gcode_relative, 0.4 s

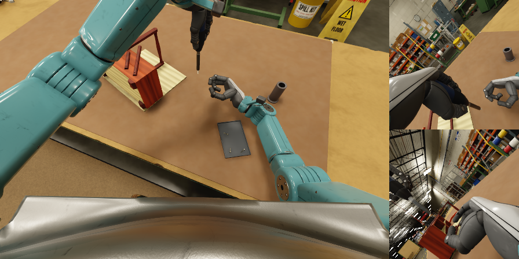R 545 -36 889, -8 99 15, 100 8 0, 4, tips 18 33 107, 18 61 108, 6 43 74. L 566 -3 1060, 4 4 -100, -92 39 -2, 25, tips 18 -18 124, 25 -59 125, 6 -57 125. Base. Camera 128 1 1355, 46 1 -89, 2 -100 0

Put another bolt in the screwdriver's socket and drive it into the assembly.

T1 G91 G1 X-8.3 Y-43.3 Z2.9 A-8.5 B-1.8 C2.8 S4.1
T2 G91 G1 X27.1 Y74.4 Z21.6 A-0.3 B0.2 C1.2 S9.9
